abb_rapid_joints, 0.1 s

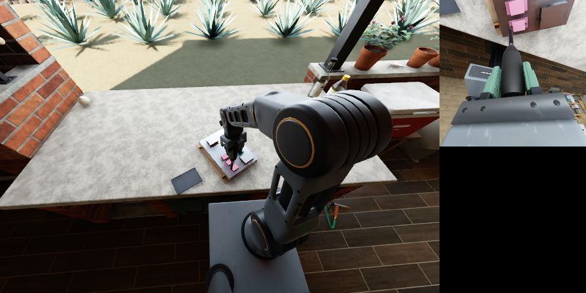R joints -15 7 126 -3 58 -14, 364 74 232, -16 -9 -98, 53 -85 0, 37. Torso joints 506. Base. Head -4 54. Camera 13 162 764, 59 -4 -81, -7 -100 0
MoveAbsJ [-15.5,6.6,125.6,-3.4,57.8,-14.4], vmax, fine, tool0;
g_MoveTo 37.3;
Set_torso [505.8];
Set_base [0.0,0.0,0.0];
Set_head [-3.9,54.0];

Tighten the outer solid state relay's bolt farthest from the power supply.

MoveAbsJ [-15.5,7.0,125.8,-3.4,57.1,-14.4], vmax, fine, tool0;
g_MoveTo 0.0;
Set_base [0.1,0.0,0.0];
Set_head [-4.1,54.0];
